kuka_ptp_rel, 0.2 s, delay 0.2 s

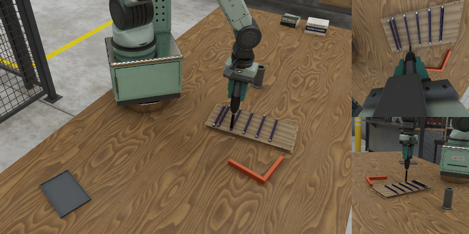R joints -21 37 32 121 -34 31 -64, 274 265 172, -2 1 -100, 62 78 -1, 30. Camera 1068 -148 809, -74 19 -65, 24 97 1

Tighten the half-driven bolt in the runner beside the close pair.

PTP_REL {A1 -0.21, A2 0.26, A3 -0.27, A4 -0.02, A5 -0.24, A6 -0.26, A7 0.19}
GRIP(0.0)
